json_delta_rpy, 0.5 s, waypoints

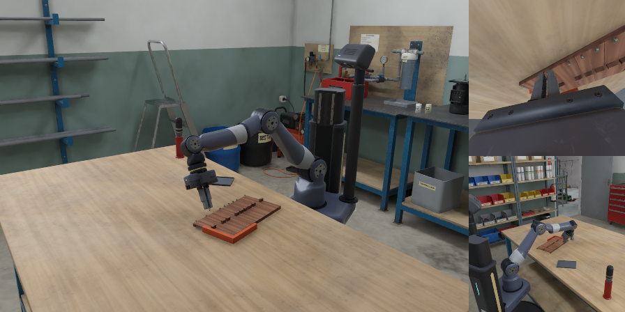R 636 -193 40, 22 44 -87, -89 46 0, 6. Base. Camera 1806 550 660, -84 -46 -30, -48 88 0

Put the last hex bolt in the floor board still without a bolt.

{"arm": {"position": {"x": 5.0, "y": 7.2, "z": -4.7}, "grip": 0.03}}
